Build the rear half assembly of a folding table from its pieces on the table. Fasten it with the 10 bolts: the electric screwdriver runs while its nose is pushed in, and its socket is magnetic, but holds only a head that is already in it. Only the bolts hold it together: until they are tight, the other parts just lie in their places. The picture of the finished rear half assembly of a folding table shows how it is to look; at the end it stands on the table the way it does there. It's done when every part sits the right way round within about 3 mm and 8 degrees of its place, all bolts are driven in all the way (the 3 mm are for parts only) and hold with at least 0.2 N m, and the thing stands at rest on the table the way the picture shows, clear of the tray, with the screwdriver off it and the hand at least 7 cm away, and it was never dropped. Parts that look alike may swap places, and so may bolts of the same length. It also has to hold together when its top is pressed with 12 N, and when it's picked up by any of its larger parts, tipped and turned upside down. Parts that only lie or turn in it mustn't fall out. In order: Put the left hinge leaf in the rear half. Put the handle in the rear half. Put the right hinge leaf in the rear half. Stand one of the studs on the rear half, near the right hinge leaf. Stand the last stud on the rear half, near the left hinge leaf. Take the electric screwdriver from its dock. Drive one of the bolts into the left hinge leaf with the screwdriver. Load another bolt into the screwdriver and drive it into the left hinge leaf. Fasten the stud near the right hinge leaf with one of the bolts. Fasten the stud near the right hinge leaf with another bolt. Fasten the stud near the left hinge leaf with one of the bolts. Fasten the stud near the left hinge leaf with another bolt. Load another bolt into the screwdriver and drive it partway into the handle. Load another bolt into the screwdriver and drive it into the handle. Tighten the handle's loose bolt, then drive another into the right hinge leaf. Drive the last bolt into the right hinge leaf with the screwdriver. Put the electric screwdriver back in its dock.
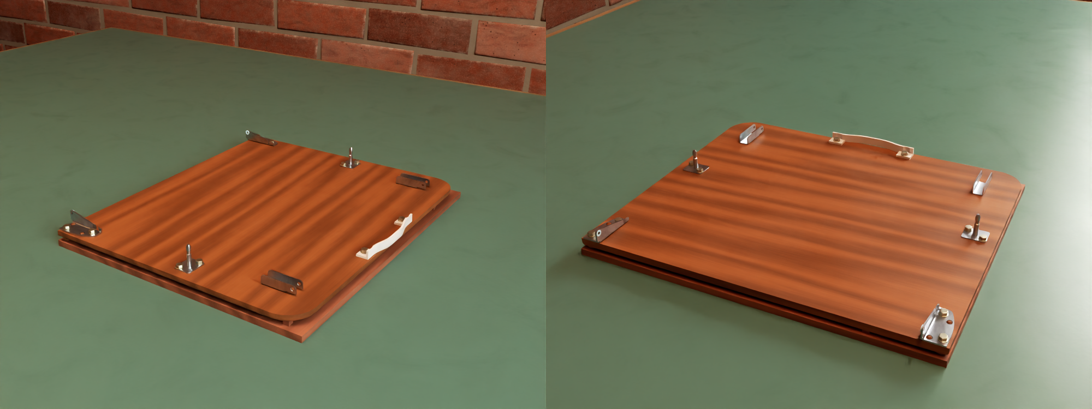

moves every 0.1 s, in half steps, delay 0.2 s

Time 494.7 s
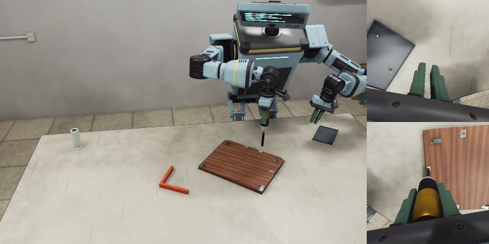C531 R583699579501600500457501410035e512644609 L655725615476597498403476507010e733689658

L549546537506464472500
L529546525504478481500
L511538511
L501522504
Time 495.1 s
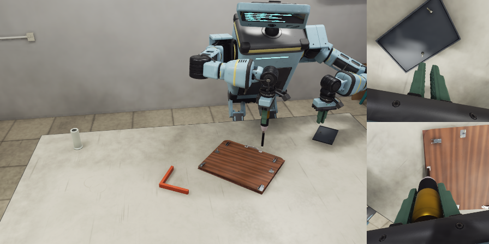C531 R583699579501600500457501410035e512644609 L667734625498600500403498476010e735690662

L500508500
hold
hold
hold
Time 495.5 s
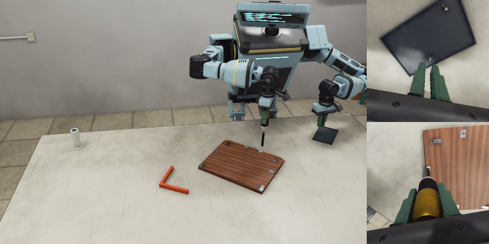C531 R583699579501600500457501410035e512644609 L668738625500600501403500475010e735691663

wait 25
R494502500 L503504490
R487510501 L504512477
R490518502 L503518475
R496522501 L502522482
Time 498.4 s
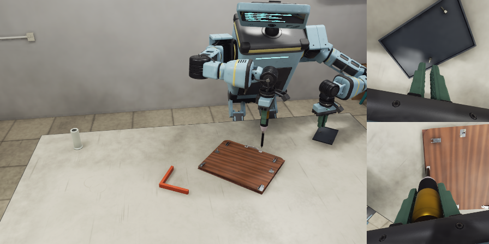C531 R581701579501600500457501410035e510645610 L668740622500600501403500475010e734692662

R500516500e500502500 L501520491
L499518496497498499500
L497514499
R501500502 L498512501500500500500
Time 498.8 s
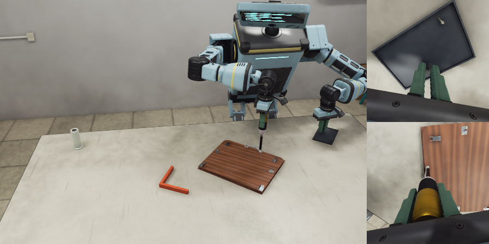C531 R581704579501600500457501410035e510646610 L668744620500600500403500474010e733693662

L500508500
hold
hold
L500498500500500500490
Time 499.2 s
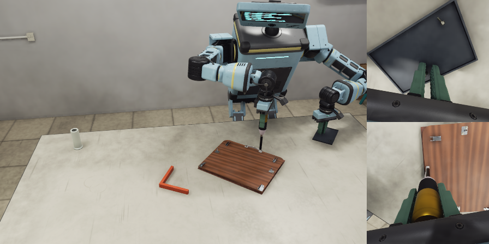C531 R581704579501600500457501410035e510646610 L668745620500600500403500475010e733694662

hold
L500500500
hold
L502500499
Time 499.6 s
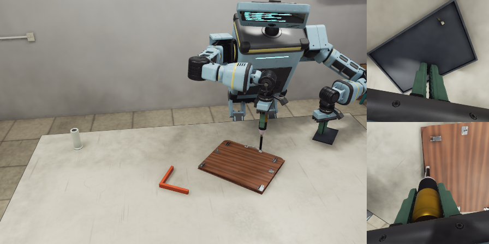C531 R581704579501600500457501410035e510646610 L668745620500600500403500475006e733694662

L510498492
L518496485
L517498483
L514502486500500500514
L508502493500500500505
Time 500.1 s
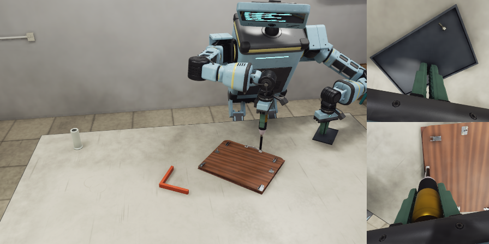C531 R581704579501600500457501410035e510646610 L671745618500600500403500474006e734693663

hold
hold
L500496500
L501488502
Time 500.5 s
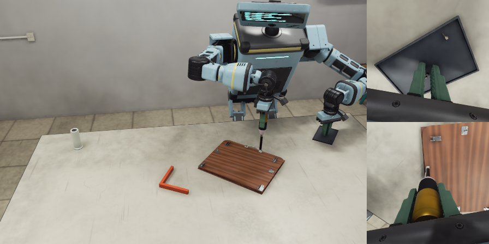C531 R581704579501600500457501410035e510646610 L672745617500600501403500475011e734692663

L500478506
L498474516
L494474524500500500503
L493480522
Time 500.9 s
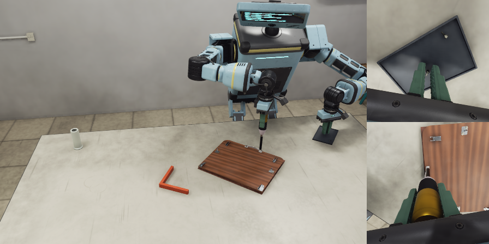C531 R581704579501600500457501410035e510646610 L672742618500600500403500474011e735691663

L495488515
L497494508500500500495
L499498503
hold
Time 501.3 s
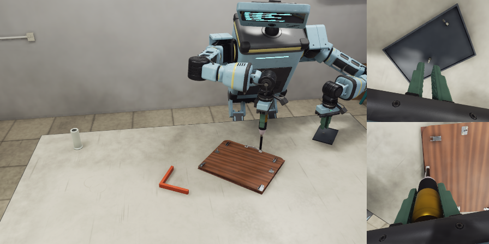C531 R581704579501600500457501410035e510646610 L671738622500600500403500475014e735690663

hold
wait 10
R500500500
R500502500
R502502499
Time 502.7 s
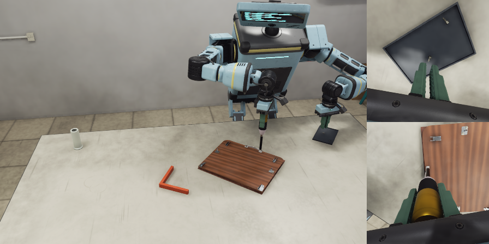C531 R581705579501600500457501410035e510646610 L671738622500600500403500474008e735690663

R502502499
R500502500
R500504500
hold
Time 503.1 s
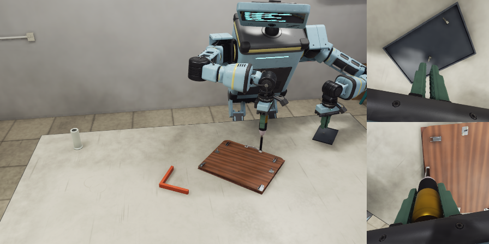C531 R581705579501600500457501410035e510647610 L671738622500600500403500474008e735690663

R502502499
R501502497
R499502498
R500504500
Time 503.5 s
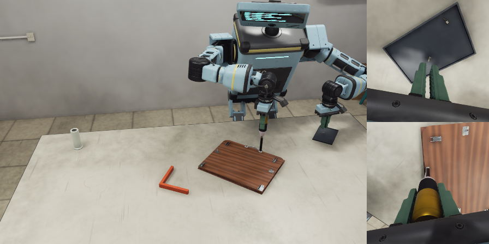C531 R581706579501600500457501410035e511647609 L671738622500600500403500474008e735690663

hold
hold
hold
hold
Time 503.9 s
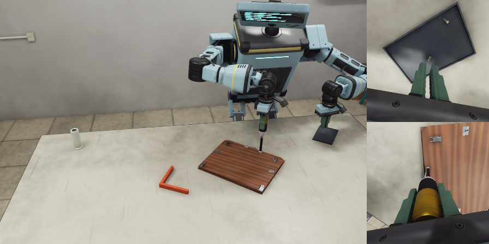C531 R581706579501600500457501410035e511647609 L671738622500600500403500474008e735690664

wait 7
R500502500 L500510500500502500500
R501500502 L499522503
L497526503500504500500
R501500504 L496526501
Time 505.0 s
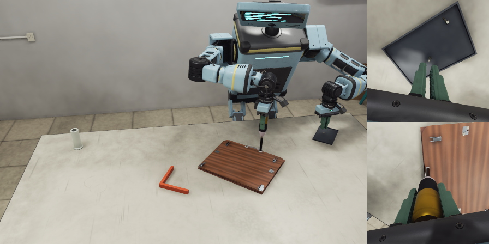C531 R582706579501600500457500410035e511647609 L671741622500600500403500476008e735691664

L496520501500502500500
R500500500 L499512503
R501500497 L501508502
R504500500 L501508502500500500492
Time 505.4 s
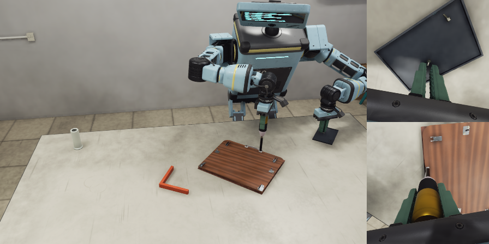C531 R582706579501600500457500410035e510647609 L670745622500600500403500477008e735693665

R503500501
R498500501 L500502500
hold
R500500496
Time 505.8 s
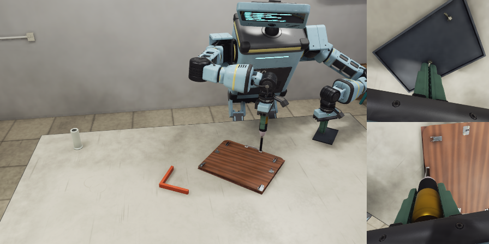C531 R582706579501600500457500410035e511647609 L670745623500600500403500477002e735693665

hold
R502500499
R500500500
R500504500
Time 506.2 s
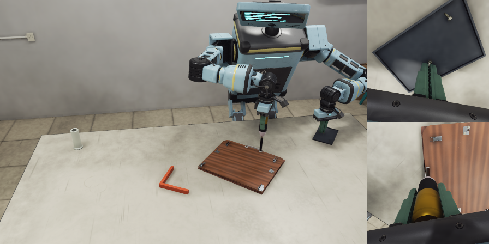C531 R582706579501600500457501410035e511648609 L670745623500600500403500477002e735693665

R500508500
R502512499
R502512499
hold
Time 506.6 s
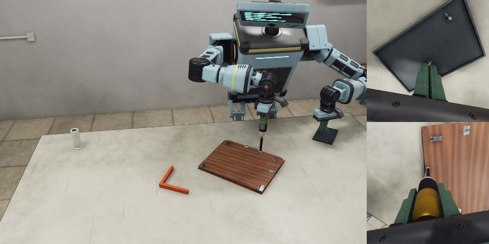C531 R582707579501600500457501410035e511648609 L670745623500600500403500477002e735693665

R500510500
hold
hold
hold
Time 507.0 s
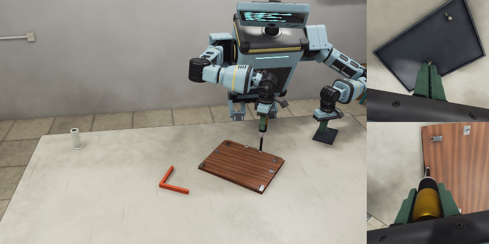C531 R582707579501600500457501410035e511648609 L670745623500600500403500477002e735693665

R499508498
hold
hold
hold
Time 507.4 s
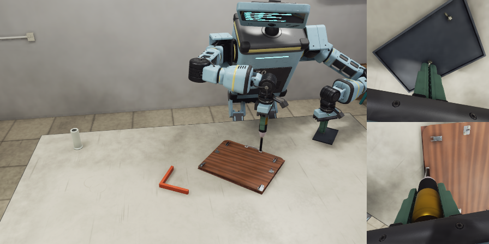C531 R582707579501600501457501410035e511648609 L670745623500600500403500477002e735693665

hold
hold
R500510500
hold
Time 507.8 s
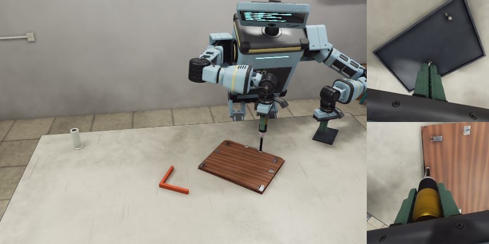C531 R582707579501600501457501410035e511648609 L670745623500600500403500477002e735693665

hold
hold
hold
hold
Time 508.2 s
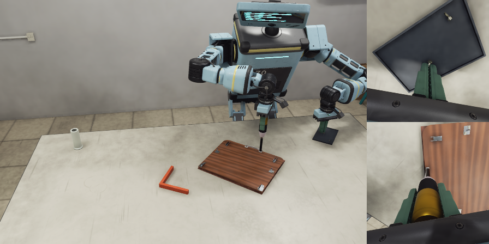C531 R582708579501600500457501410035e511648609 L670745623500600500403500477002e735693665

hold
R499508498
hold
R499510498
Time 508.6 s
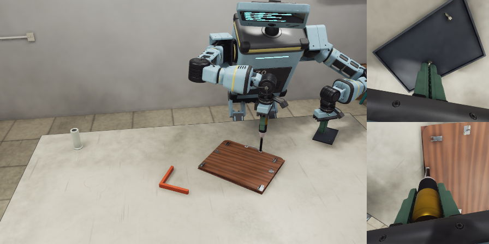C531 R582708579501600501457501410035e511648609 L670745623500600500403500477002e735693665

R500510500
hold
hold
hold
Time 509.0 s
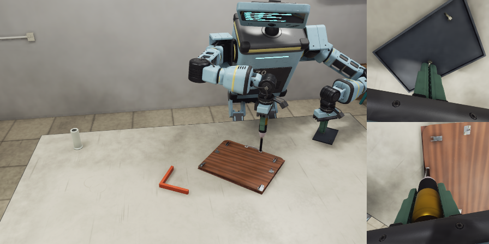C531 R582708579501600500457501410035e511649609 L670745623500600500403500477002e735693665

hold
hold
hold
R500510500
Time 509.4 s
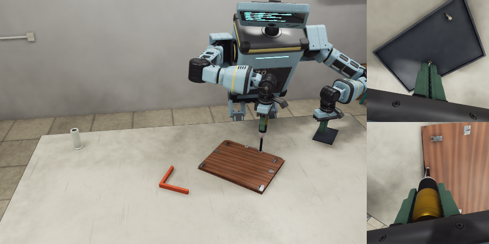C531 R582708579501600500457501410035e511649609 L670745623500600500403500477002e735693665

hold
hold
hold
hold
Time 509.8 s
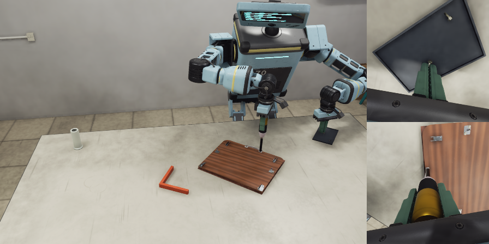C531 R582708579501600500457501410035e511649609 L670745623500600500403500477002e735693665

hold
hold
hold
hold
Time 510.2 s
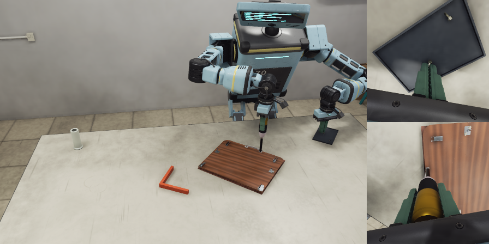C531 R582708579501600500457501410035e511649609 L670745623500600500403500477002e735693665

hold
hold
R500504500499498498500
R500496500499494498500
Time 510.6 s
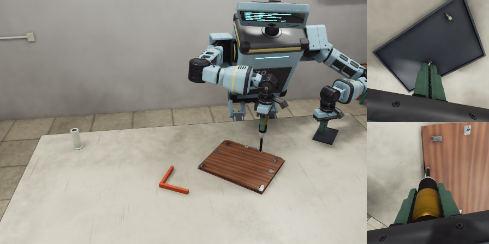C531 R582708579501600500457501410035e511649609 L670745623500600500403500477002e735693665

R502494499500490500500
R502494499500486500500
R502492499500494500500
R502492499499508498500
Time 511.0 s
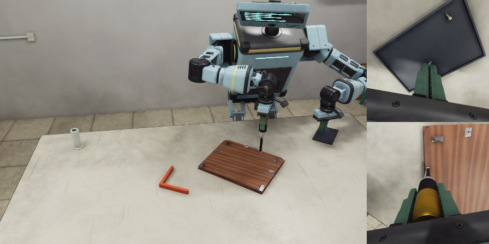C531 R582707579501600500464501407035e511648609 L670745623500600500403500477002e735693665

R500492500499506498500
R498494501500492500500
R499496498500494500500
R501496497500508500500
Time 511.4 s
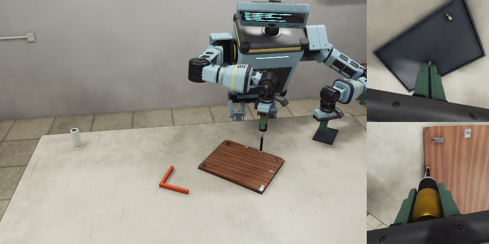C531 R582706579501600500464501407035e510648609 L670745623500600500403500477002e735693665

R500496500
R501494502500500500500
R500494500
hold
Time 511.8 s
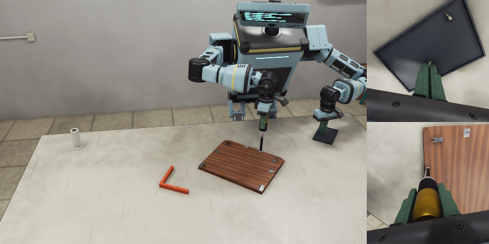C531 R582706579501600500461501408035e510648609 L670745623500600500403500477002e735693665

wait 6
R500496500
R497486503
R491472505e491480505
R476472516
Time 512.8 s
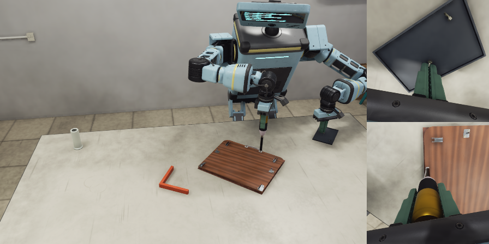C531 R581704579501600500461501408035e510647610 L670745623500600500403500477002e735693665

R459480528
R453486533
R453492535
R463494527
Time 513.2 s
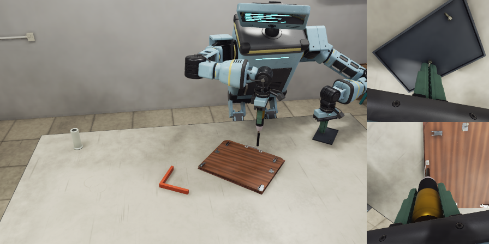C531 R575700583501600500461500408035e502645614 L670745623500600500403500477002e735694665

R473494519
R487496511
hold
R500498500
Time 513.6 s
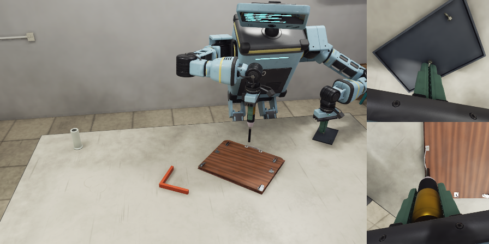C531 R568699589502600500461501408035e496645617 L670745623500600500403500477002e735694665

hold
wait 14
R498504501
R495516504
R491524505e493506505
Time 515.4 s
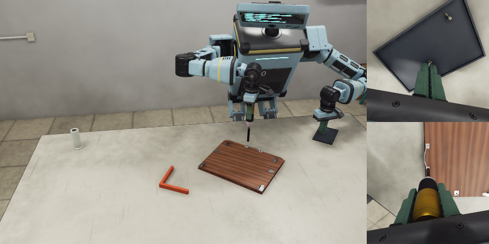C531 R568699589501600500461501408035e495645617 L670745623500600500403500477002e735694665

R494526502
R497520499
R498514501
hold
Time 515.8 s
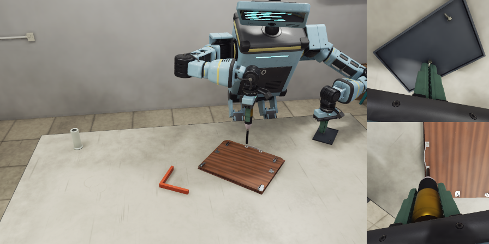C531 R566705589501600500461501408035e494647618 L670745623500600500403500477002e734692665

hold
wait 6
R500500500
R500502500
R500502500
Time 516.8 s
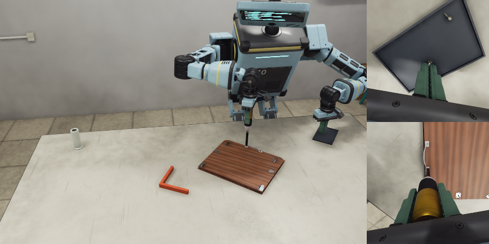C531 R566705589501600500461501408035e494648618 L670745623500600500403500477002e734692665

R501502502
R501502502
R500502500
R500502500
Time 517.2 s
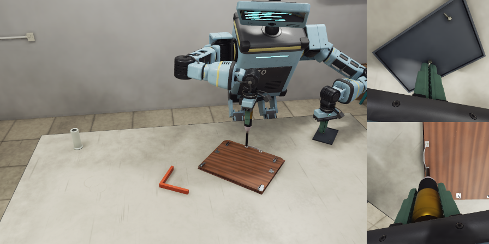C531 R566706589501600500461501408035e494648618 L670745623500600500403500477002e734692665

hold
hold
hold
hold
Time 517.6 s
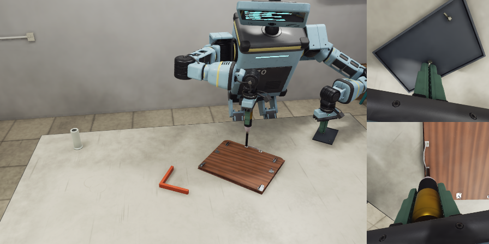C531 R566706589501600500461501408035e494648618 L670745623500600500403500477002e734692665

hold
R500504500
hold
R500506500
